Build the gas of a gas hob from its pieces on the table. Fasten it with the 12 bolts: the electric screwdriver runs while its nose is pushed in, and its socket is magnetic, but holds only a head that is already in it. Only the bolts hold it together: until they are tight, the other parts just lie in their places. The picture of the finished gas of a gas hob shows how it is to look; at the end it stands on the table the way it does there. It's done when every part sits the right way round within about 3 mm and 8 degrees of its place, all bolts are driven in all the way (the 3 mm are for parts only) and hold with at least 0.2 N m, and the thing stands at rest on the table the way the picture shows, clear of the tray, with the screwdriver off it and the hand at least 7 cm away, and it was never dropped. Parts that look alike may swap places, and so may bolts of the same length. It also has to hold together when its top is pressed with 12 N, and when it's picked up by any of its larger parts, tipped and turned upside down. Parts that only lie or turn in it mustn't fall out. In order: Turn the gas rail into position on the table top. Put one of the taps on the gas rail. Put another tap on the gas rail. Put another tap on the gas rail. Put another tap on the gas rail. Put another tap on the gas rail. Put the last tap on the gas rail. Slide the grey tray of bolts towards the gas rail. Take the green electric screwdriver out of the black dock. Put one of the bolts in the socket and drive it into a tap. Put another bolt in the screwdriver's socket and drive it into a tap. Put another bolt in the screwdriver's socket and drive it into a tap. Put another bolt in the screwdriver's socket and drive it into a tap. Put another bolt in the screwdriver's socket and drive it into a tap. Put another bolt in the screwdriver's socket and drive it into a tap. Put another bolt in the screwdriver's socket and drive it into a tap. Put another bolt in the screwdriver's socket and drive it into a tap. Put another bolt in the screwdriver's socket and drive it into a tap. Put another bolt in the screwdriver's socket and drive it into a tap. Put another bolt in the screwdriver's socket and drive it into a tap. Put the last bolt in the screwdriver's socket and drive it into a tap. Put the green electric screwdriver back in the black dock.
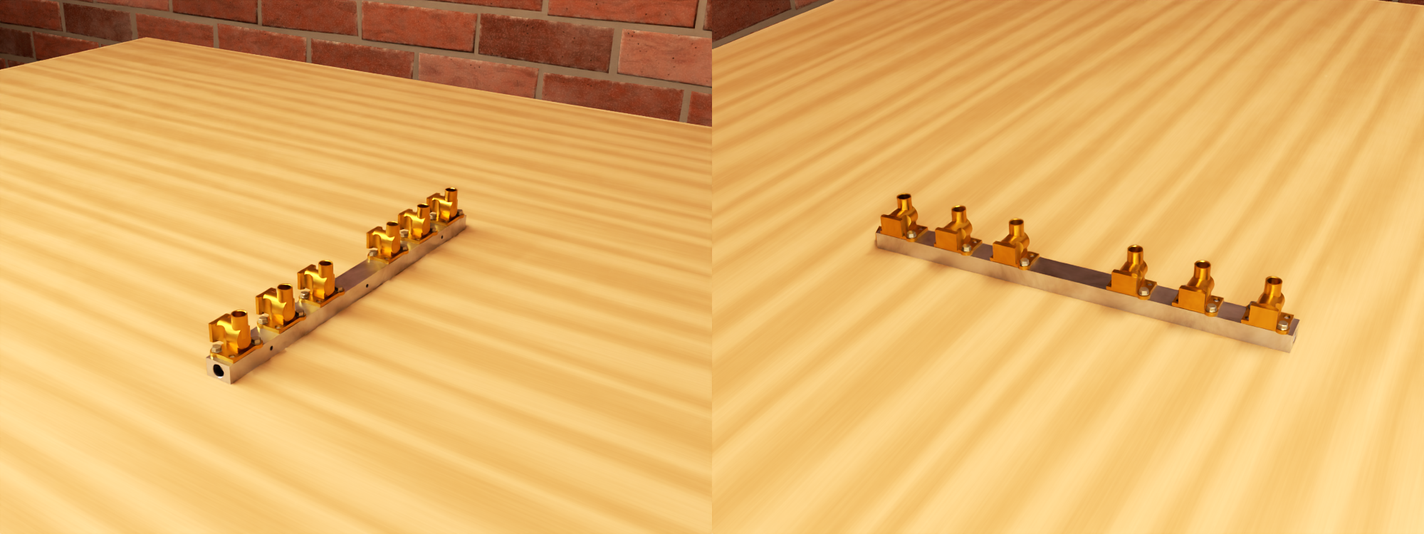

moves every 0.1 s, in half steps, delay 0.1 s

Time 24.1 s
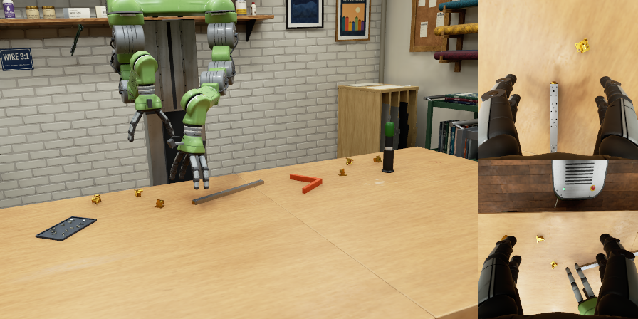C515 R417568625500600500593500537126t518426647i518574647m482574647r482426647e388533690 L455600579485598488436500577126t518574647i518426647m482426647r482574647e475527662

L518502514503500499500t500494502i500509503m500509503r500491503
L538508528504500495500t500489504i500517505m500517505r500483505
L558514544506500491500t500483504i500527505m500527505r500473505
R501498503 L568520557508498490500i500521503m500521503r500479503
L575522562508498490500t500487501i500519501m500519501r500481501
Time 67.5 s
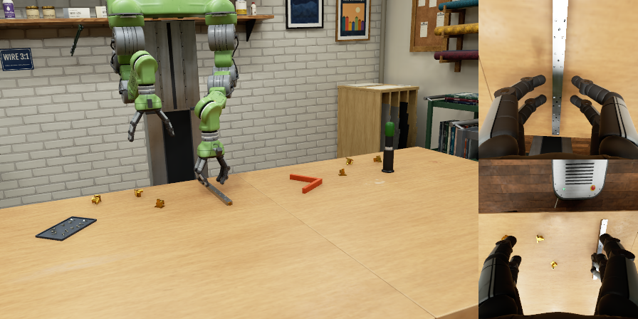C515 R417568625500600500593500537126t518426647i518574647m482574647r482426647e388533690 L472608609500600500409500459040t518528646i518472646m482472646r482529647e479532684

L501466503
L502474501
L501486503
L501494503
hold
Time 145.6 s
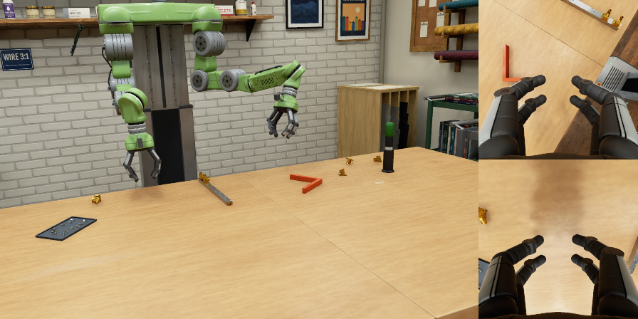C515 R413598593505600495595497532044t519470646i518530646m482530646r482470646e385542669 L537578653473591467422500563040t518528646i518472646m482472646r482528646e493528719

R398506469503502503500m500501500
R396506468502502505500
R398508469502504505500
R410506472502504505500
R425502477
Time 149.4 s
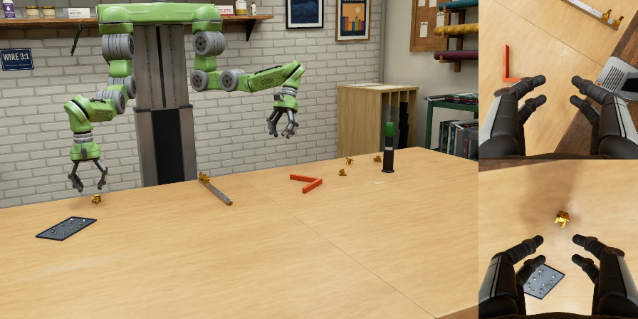C515 R372601581500600499596500527044t519470646i518530646m482531646r482470646e374540659 L537578653474591467422500563040t518528646i518472646m482472646r482528646e492528719

R498500506500554500500
R498500506500570500500
R500502506502580501500e501498498
R500504506502582501500
R500504504499584502500
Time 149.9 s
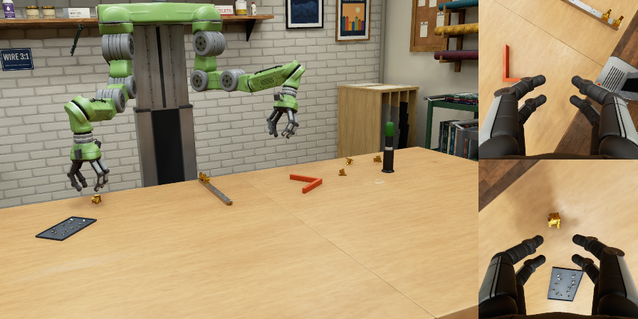C515 R372601582500600500597501477044t519470646i518530646m482531646r482470646e374539659 L537578653474591467422500563040t518528646i518472646m482472646r482528646e492528719

R500504506499586502500
R498502506500586500500
R497502507502584501500
R497502507502582501500
R500502506500582500500
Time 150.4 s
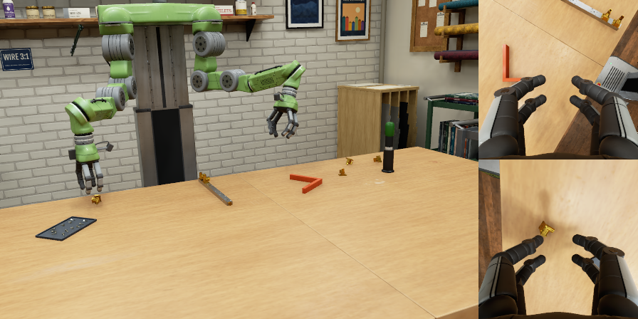C515 R372602583499600502554502416044t519470646i518530646m482531646r482470646e374537659 L537578653474591467422500563040t518528646i518472646m482472646r482528646e493529719

R500504506499580502500
R498502506501580503500
R500502506502582501500
R498502506499582502500
R497504507499584502500
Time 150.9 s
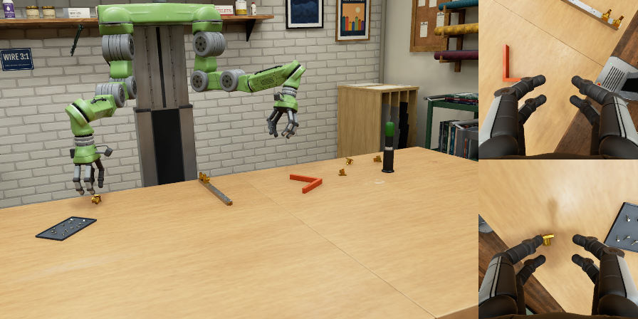C515 R372603584500600503475503403044t519470646i518530646m482531646r482470646e374533660 L537578653474591467422500563040t518528646i518472646m482472646r482528646e493529719

R499502508499584502500
R499504508501584503500e500498500
R500504506501584503500e500510500
R500502506501584503500
R500500506501578503500
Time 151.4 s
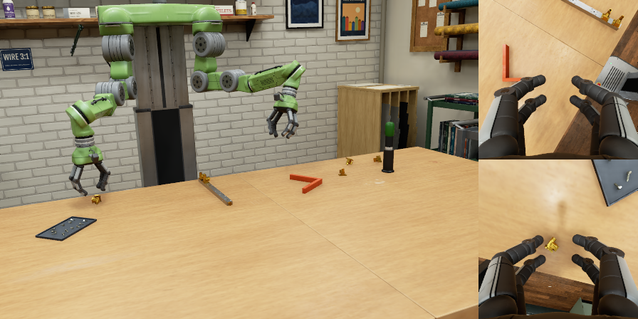C515 R372605586500600503415502447044t519470646i518530646m482531646r482470646e374533661 L537578653474591467422500563040t518528646i518472646m482472646r482528646e493529719

R498500506499568502500e499500502
R498500506499554502500e499512504 Le501494498
R498500506500540500500
R499500504500526500500
hold
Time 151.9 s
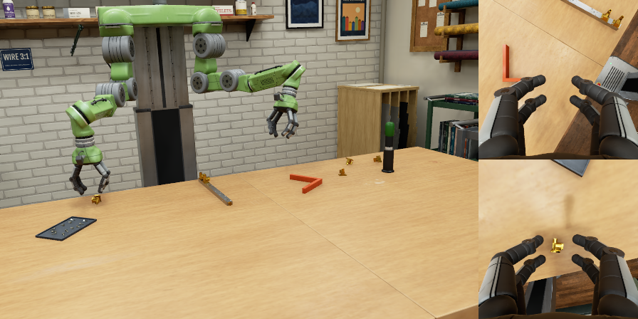C515 R372605587501600503400501496044t519470646i518530646m482531646r482470646e373533662 L537578653473591467422500563040t518528646i518472646m482472646r482528646e493528719

hold
hold
hold
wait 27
R499498502500494500500
R499498504500480500500
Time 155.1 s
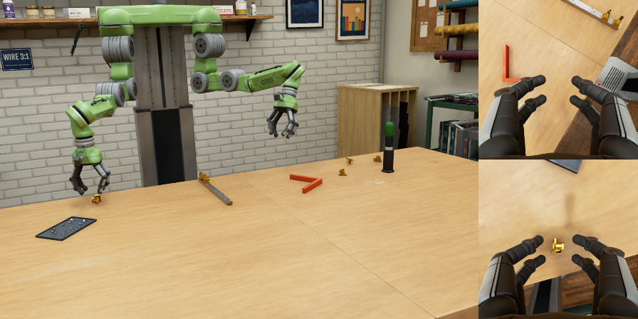C515 R372605587501600503400501498044t519470646i518530646m482531646r482470646e373533662 L537578653474591467422500563040t518528646i518472646m482472646r482528646e493528719

R499498504499460497500
R499500504498438495500
R496498505498422495500
R496496505498414495500
R496498505496410494500
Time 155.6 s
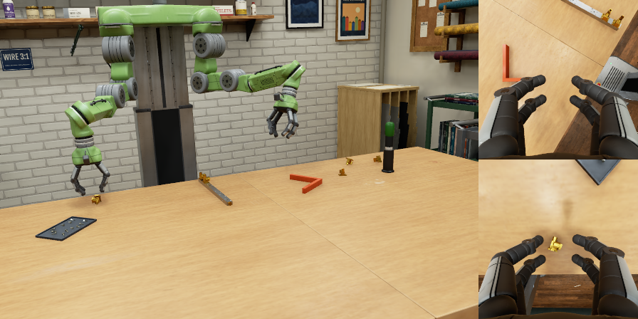C515 R371605587502600503413503450044t519470646i518530646m482531646r482470646e373536663 L537578653474591467422500563040t518528646i518472646m482472646r482528646e493528719

R496500505496410494500
R498500506495410496500
R496498505495410496500
R496498505495412496500
R496498505495414496500e497520503
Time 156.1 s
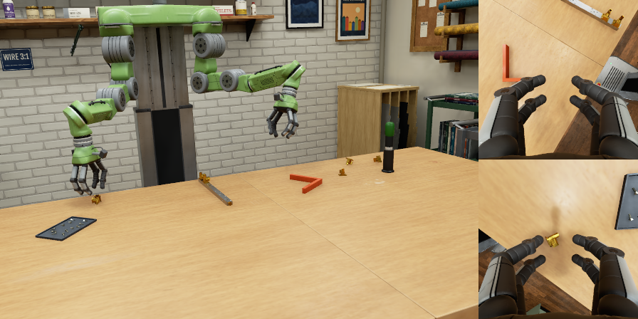C515 R371605588504600501470503405044t519470646i518530646m482531646r482470646e372539665 L537578653474591467422500563040t518528646i518472646m482472646r482528646e493528719

R494498504495416496500
R495498507495416496500
R496496505493414497500
R498500506493412497500
R496500505493412497500
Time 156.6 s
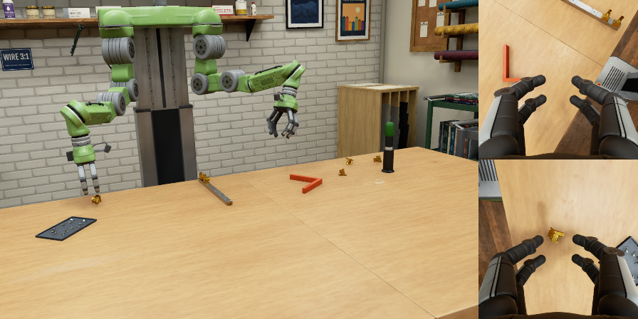C515 R370605589507600500552496415044t519470646i518530646m482531646r482470646e371544666 L537578653474591467422500563040t518528646i518472646m482472646r482528646e493529719

R496500505493412497500
R496498505493412497500
R493498506493414497500
R494498504491416496500
R496500505490416498500
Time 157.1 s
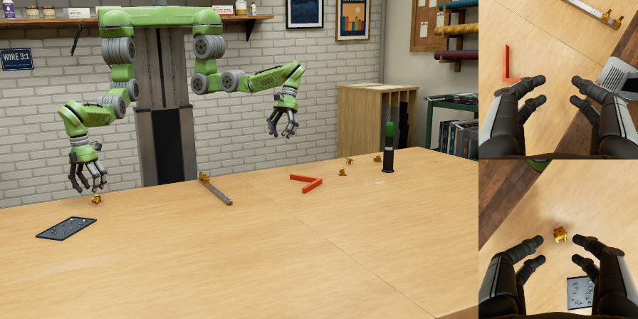C515 R368605590509600499597491478044t519470646i518530646m482531646r482470646e370547667 L537578653474591467422500563040t518528646i518472646m482472646r482528646e493529719

R498498506488412498500
R498498506488412498500
R496498505488412498500
R495498507487412499500
R495500507487412499500
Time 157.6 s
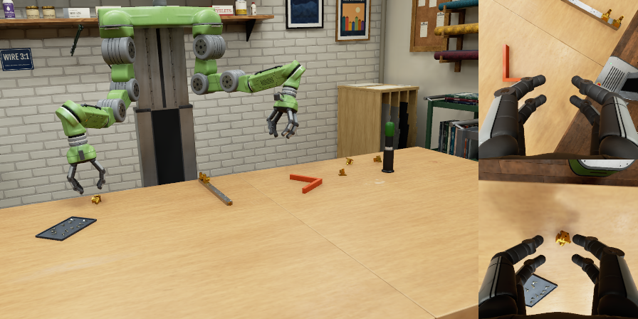C515 R368605591512599498583491555044t519470646i518530646m482531646r482470646e370551669 L537578653474591467422500563040t518528646i518472646m482472646r482528646e493529719

R496500505487412499500
R497498503488418498500
R496498505490428498500
R496498505492444499500
R497500503494460500500
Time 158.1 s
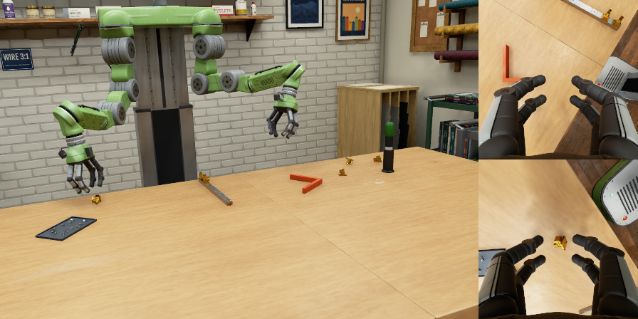C515 R367605592515599497531498595044t519470646i518530646m482531646r482470646e369553669 L537578653474591467422500563040t518528646i518472646m482472646r482528646e493529719

R497498501496476500500
hold
R499498502500498500500
hold
hold
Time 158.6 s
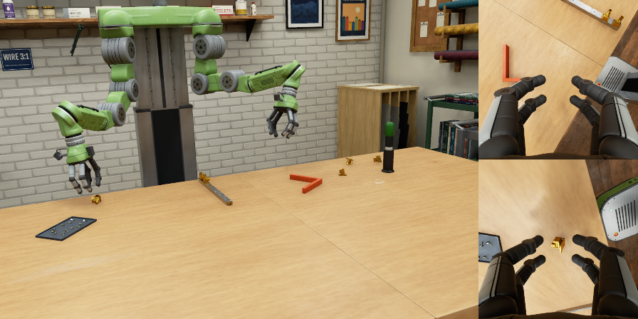C515 R367604592516599497511501599044t519470646i518530646m482531646r482470646e369554669 L537578653474591467422500563040t518528646i518472646m482472646r482528646e493529719

hold
R501500503
hold
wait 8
R499498502500508500500
R499498502502522501500
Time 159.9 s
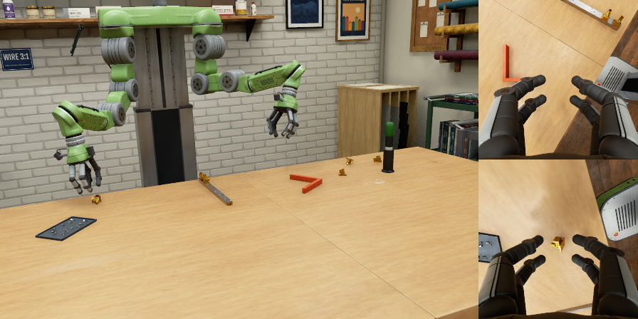C515 R367605592516599497512501599044t519470646i518530646m482531646r482470646e369554669 L537578653474591467422500563040t518528646i518472646m482472646r482528646e493529719

R502498501506540500500
R503498499511562500500
R503498497513578501500
R503498497512586502500
R503498497512588502500
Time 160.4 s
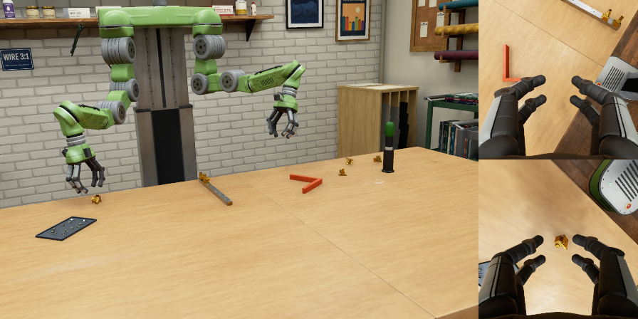C515 R367605591514599498559494581044t519470646i518530646m482531646r482470646e369551668 L537578653474591467422500563040t518528646i518472646m482472646r482528646e493529719

R501500496512590502500
R501500496512590502500
R503500499510590502500
R504498500510588502500
R503498499510586502500
